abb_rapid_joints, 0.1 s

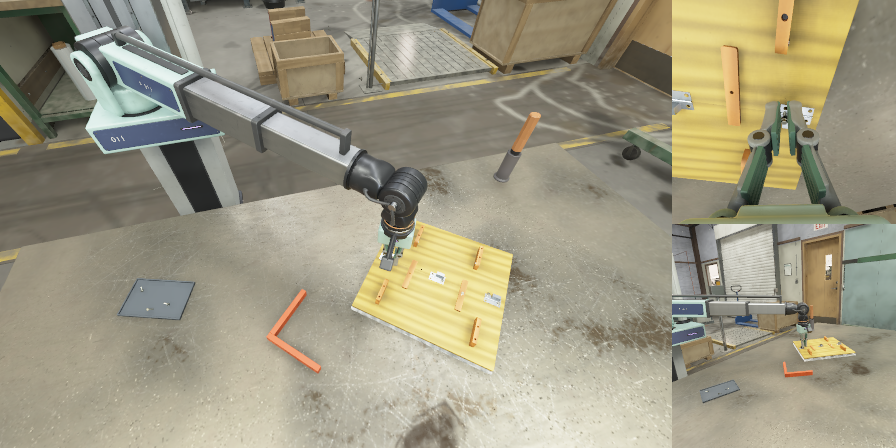R joints -42 86 191 191 3 -84 -106, 674 575 48, -1 5 -100, -54 -84 -4, 6. Torso joints 605. Base. Camera 1030 342 670, -61 16 -77, 26 96 -1
MoveAbsJ [-41.8,86.0,190.7,190.7,2.7,-84.1,-106.0], vmax, fine, tool0;
g_MoveTo 6.1;
Set_torso [605.0];
Set_base [0.0,0.0,0.0];

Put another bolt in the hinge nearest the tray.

MoveAbsJ [-41.6,85.8,191.8,191.8,3.2,-84.5,-106.2], vmax, fine, tool0;
g_MoveTo 3.7;
Set_base [0.1,0.2,0.0];
